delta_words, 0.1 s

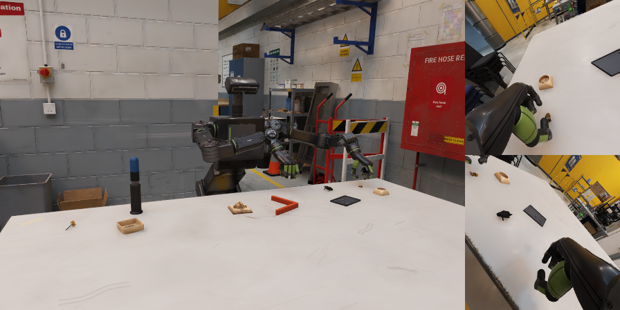R 266 411 1529, 1 100 -9, 65 -7 -75, 5, tips 18 32 107, 18 62 108, 6 43 74, -10 40 66, -22 39 60. L 634 431 1613, -13 97 -19, -69 5 72, 15, tips 17 -26 107, 17 -68 108, 6 -44 74, -10 -40 66, -21 -39 60. Base. Camera 468, 0 19 98, 100 -1 0

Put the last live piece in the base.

R left 1 down 2 near 4 tipaway 0t500500500i500500500m500500500r500500499l500501499 L left 1 down 1 near 4 tipaway 0 open 1t500500500i499500500m500500500r500500499l500500500 B500500500
